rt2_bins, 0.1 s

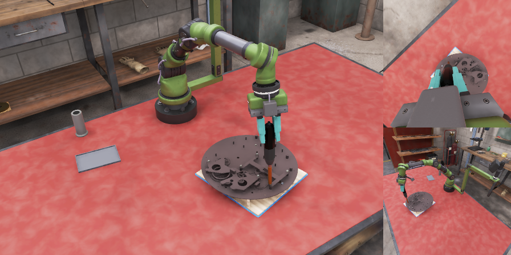R 582 -6 250, 21 -3 -98, -45 -89 -8, 28. Camera 1238 -579 917, -72 37 -59, 50 87 -6

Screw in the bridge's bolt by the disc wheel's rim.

0 129 128 128 129 128 128 255
